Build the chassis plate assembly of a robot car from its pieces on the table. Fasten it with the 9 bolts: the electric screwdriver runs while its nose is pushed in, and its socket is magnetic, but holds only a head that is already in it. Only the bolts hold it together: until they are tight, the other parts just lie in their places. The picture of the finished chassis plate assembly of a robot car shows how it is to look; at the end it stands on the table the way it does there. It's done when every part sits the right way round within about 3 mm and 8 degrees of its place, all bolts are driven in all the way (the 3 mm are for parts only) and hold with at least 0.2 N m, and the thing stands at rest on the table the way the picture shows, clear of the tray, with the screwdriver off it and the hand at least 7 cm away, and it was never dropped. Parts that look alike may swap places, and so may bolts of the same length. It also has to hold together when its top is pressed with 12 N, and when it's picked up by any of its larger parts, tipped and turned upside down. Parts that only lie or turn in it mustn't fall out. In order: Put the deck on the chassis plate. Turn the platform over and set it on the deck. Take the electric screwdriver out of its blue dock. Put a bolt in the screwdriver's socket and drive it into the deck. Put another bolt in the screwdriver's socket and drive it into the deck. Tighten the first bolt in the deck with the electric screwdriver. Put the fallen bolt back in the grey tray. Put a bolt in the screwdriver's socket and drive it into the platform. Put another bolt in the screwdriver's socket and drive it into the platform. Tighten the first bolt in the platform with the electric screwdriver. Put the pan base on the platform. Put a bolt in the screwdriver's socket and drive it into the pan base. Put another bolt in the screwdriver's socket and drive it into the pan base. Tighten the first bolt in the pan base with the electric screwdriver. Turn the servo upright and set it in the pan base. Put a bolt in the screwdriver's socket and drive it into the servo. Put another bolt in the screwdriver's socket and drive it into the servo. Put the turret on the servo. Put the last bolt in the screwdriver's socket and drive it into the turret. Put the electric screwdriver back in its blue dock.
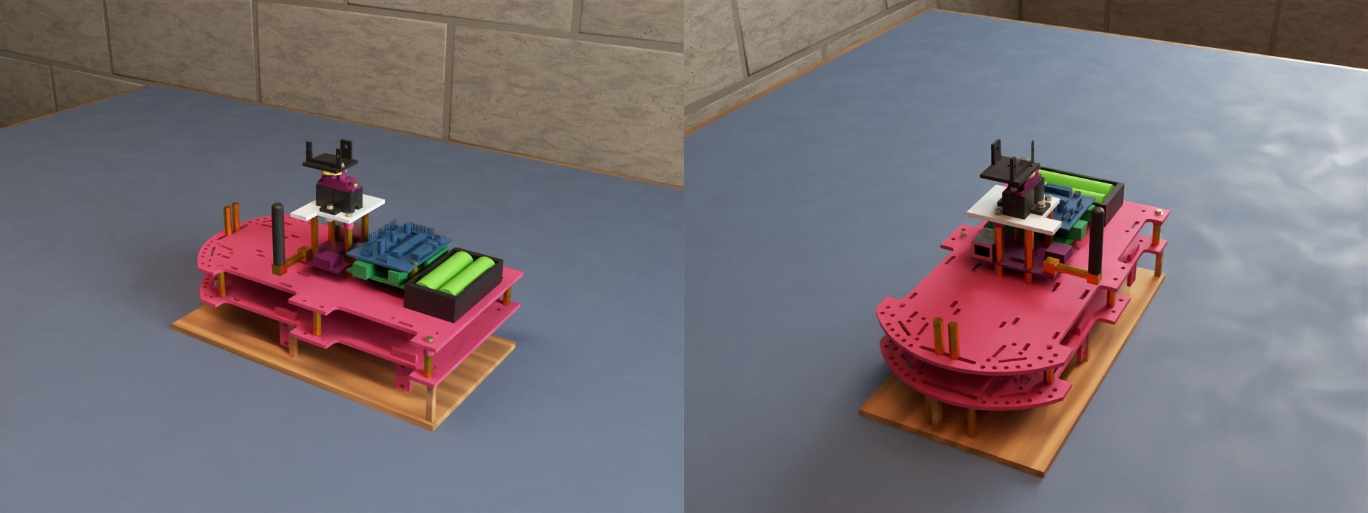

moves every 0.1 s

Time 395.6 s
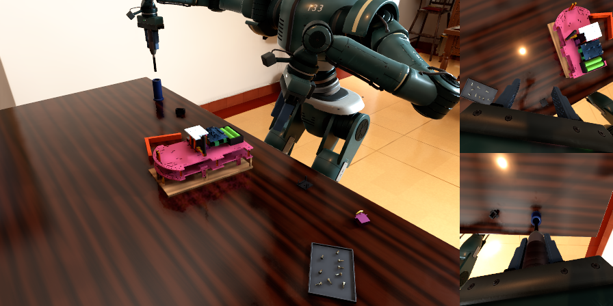C531 R421600637501600501419500559032e489556665 L530596448467594502504499600064e617575438

hold
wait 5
B500504500
B500510500
B500518500
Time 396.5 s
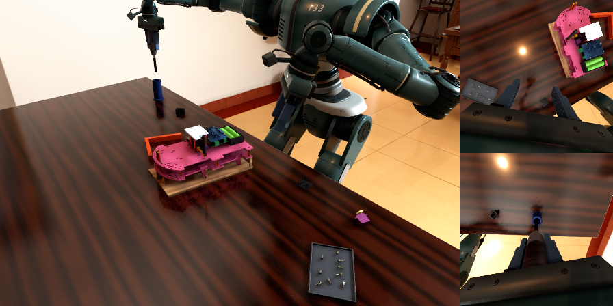C531 R422600636501600501419500559032e490556664 L531596447467594502504499600064e618575437

B499524500
B499529499
B499532499
B499533499
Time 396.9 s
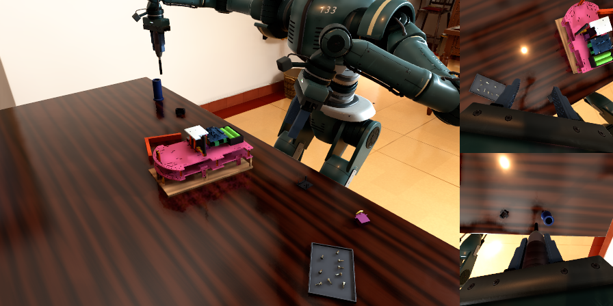C531 R430600627501600501420500559032e498556655 L539596438467594502504499600064e625575428

B499530500
B500526500
B500521500
B500514499
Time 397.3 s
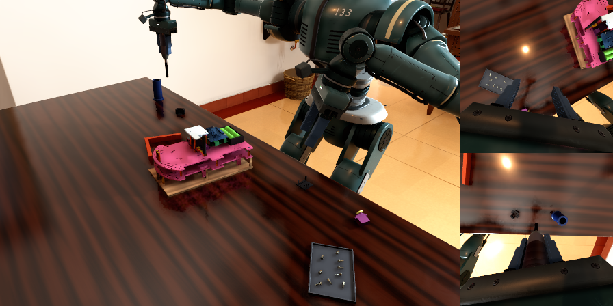C531 R437600618501600501420500559032e505556646 L546596429467594502505499600064e633575419

B499507500
hold
hold
hold
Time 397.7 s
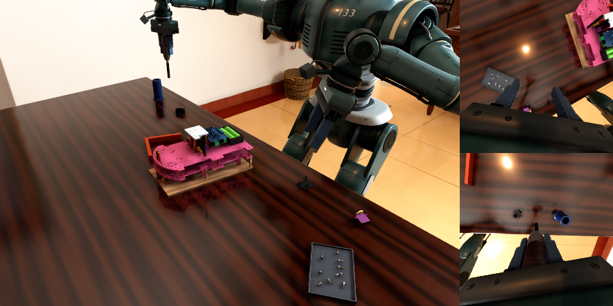C531 R438600617501600501420500559032e507556645 L547596428467594502505499600064e634575418

hold
hold
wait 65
R502499497 L501502498500500500460
R506497490 L503509492500500498460
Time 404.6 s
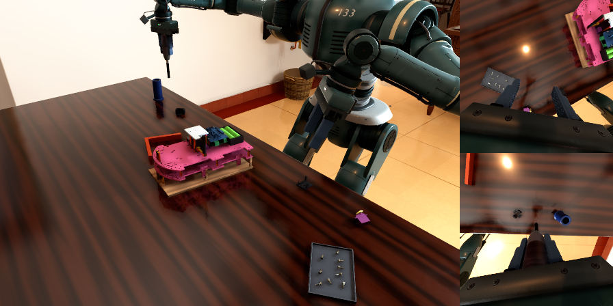C531 R439600616501600501420500559032e507556645 L547596428467594502505499600060e634575418

R512496479 L507517485500501496460
R518494467500499500500 L510526476499502494460
R522493458 L513533469499502492467
R525492454 L514537465499502491500
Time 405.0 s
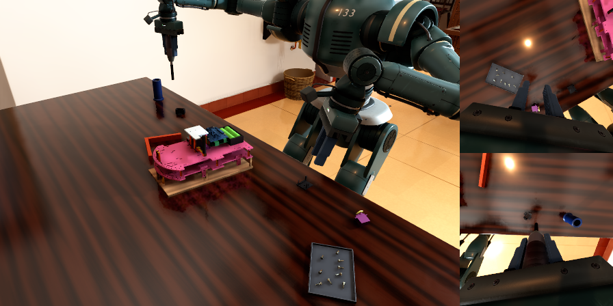C531 R446598603500600502419499559032e507556645 L551607418475597502507499600025e637576418

R527493453500499499500 L514538465499502491500
R527493454 L514538465499502492500
R527493453 L514537466499502492500
R526493452500499500500 L514537466499502491500
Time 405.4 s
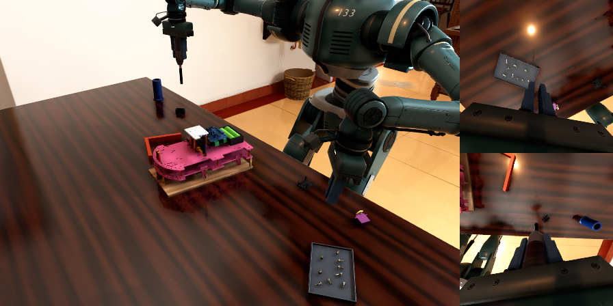C531 R457595583501600502419500558032e502555641 L557623403488599502510499600009e637579419

R526494452 L513534468499502491500
R525496453 L511529473499501493500
R525497453499499500500e478493476 L509522478498501495500
R526498453 L506516485499501496500
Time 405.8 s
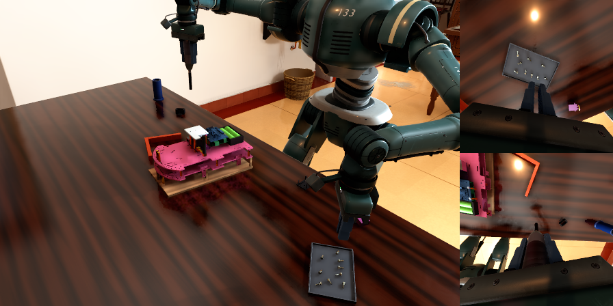C531 R468594563500600502418499557032e493553632 L562636391499600501512499599009e633581419

R527499453 L504510491
R527500452500499499500e477492464 L502505496
R527499452
R526498453500499500500
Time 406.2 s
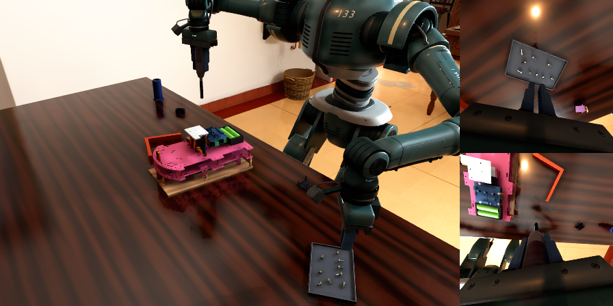C531 R480594542501600502417499556032e483550617 L563639389501600501512499599009e632583419

R526499453
R526499453
R527499453499499500500
R527499453 L500500500
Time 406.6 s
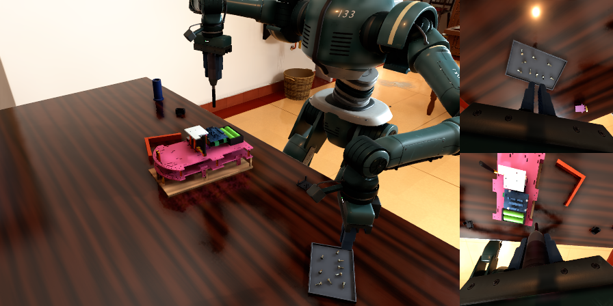C531 R491594522501600502416500555032e476547595 L563639389501600501512499599009e632583419

R526500454500499500500
R525501454
R525502453500499500500e504495448
R525504453499499500500
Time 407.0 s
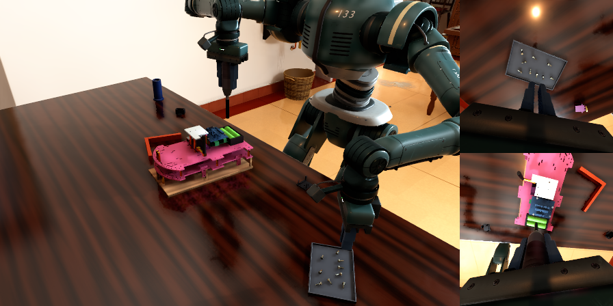C531 R502594502501600503416499554032e476545572 L563639389501600501512499599009e632583419

R525505453499499500500
R525505454
R525505453
R525505453499499500500
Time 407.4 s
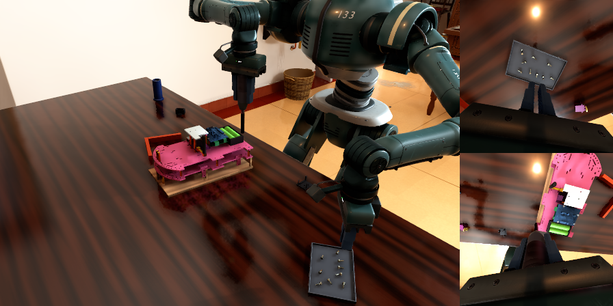C531 R513597481501600503415500553032e482545550 L563638389501600501512499599009e632583419

R524505456
R521504462499499500500
R516502469 L500500500
R511502479
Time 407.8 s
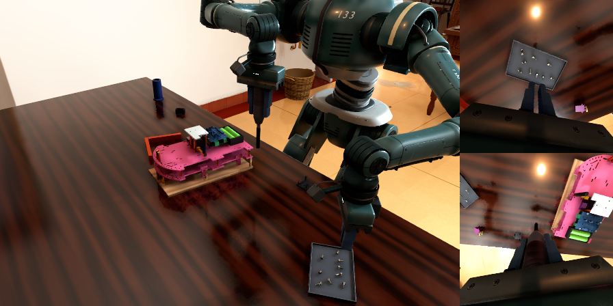C531 R523599465501600502415500552032e492547534 L563639389501600501512499599009e632583419

R507501487
R502500494
hold
hold
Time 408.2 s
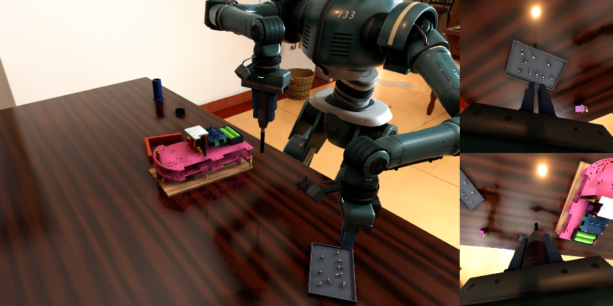C531 R525600461501600502415500552032e494547531 L563639389501600501512499599009e632583419

hold
hold
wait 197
L501502501500498500500
L503507504500493500500
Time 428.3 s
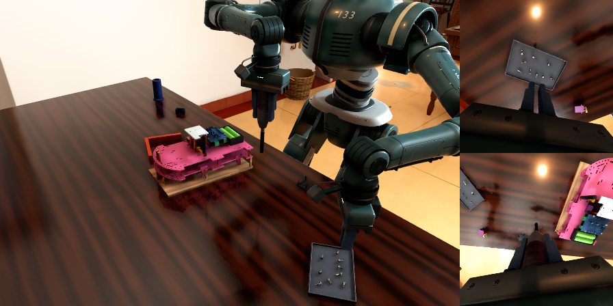C531 R524600461501600502415500552032e494547531 L564639389501600501510499600009e632583419

L506513508500487499500
L508518511500483499500
L508518512500482500500
L507514509500485500500
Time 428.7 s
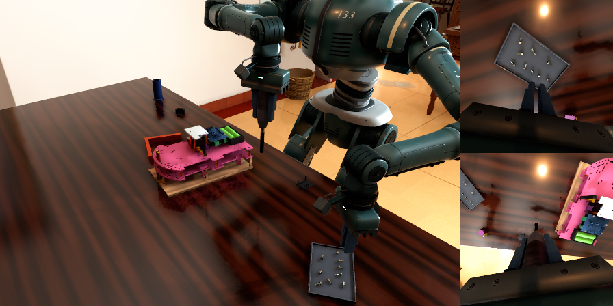C531 R524600461501600502415500552032e494547531 L567646394501600501485499599009e635585421

L504509506500490500500
hold
L501501501
hold
hold
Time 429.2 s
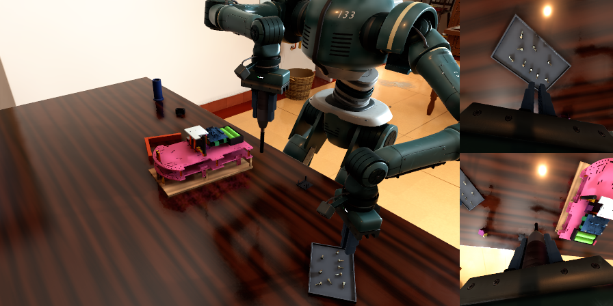C531 R524600461501600502415500552032e494547531 L567648395501600501480499598009e637586421

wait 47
L500501500
L500508500
L499515501
L499517501
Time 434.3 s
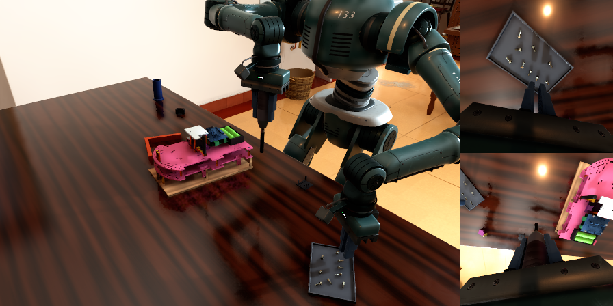C531 R524600461501600502415500552032e494547531 L567652395501600502480499598009e636587422

L500514500
L500508500
hold
L500500500
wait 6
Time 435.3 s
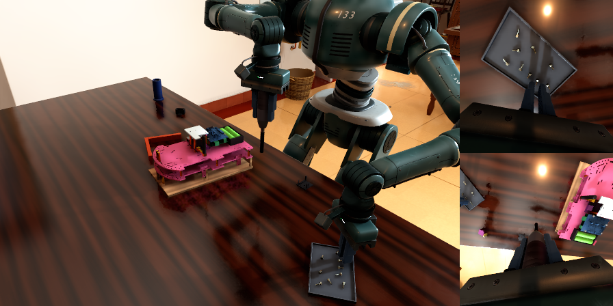C531 R524600461501600502415500552032e494547531 L567655395501600501480499598009e635588422

L500502500
L500503500
L500504501
L500503500
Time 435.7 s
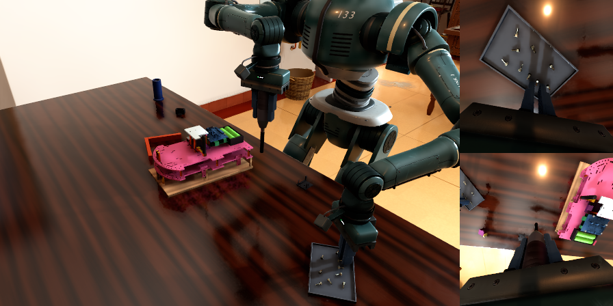C531 R524600461501600502415500552032e494547531 L567656395501600501480499598009e635589422

L500503500
L499504500
L500504501
L500500500
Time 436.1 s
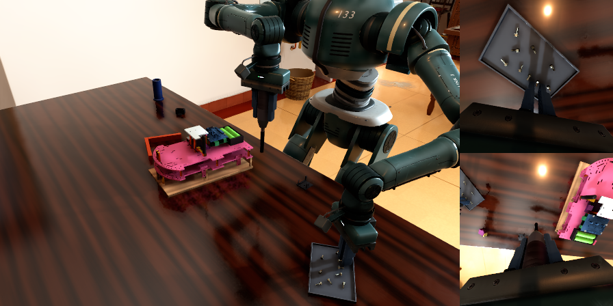C531 R525599461501600502415500552032e494547531 L567657395501600501480499598009e635589422

hold
hold
hold
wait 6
L500500500500500500491
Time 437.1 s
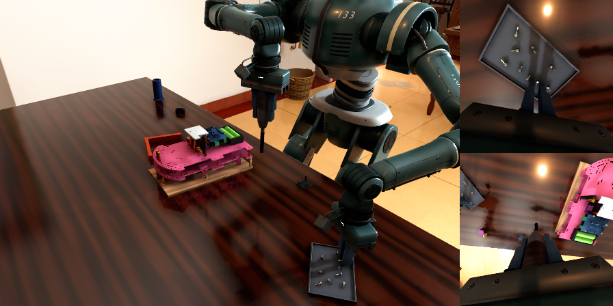C531 R524599461501600502415500552032e494547531 L567657395501600501480499598008e635589422

hold
hold
hold
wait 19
L500495501
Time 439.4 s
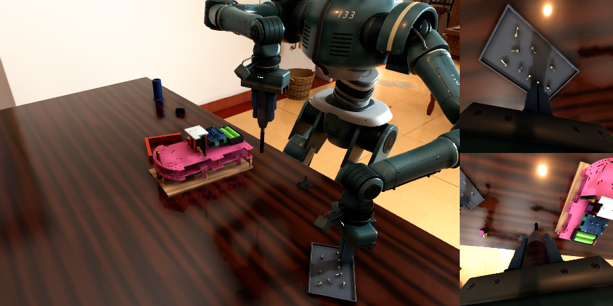C531 R524600461501600502415500552032e494547531 L567657395501600501480499598002e635589422

L499486501
L496477505501502503500
L491472515504505508500
L484476528508509515500
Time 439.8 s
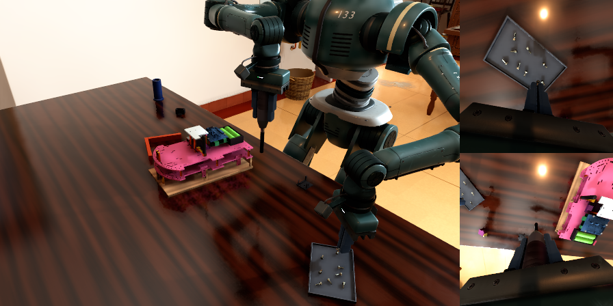C531 R524600461501600502415500552032e494547531 L565648398496600504483496598002e638586422

L477486540511513522500
L472492547512516527500
L470493549511516529500
L470493549510515530500
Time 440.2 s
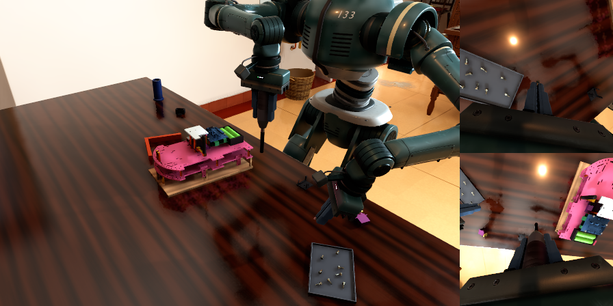C531 R524600461501600502415500552032e494547531 L554644416464590523510479597002e646586424

L470493550509514532500
L470492549507513533500
L471491549505512533500
L473491547504510532500
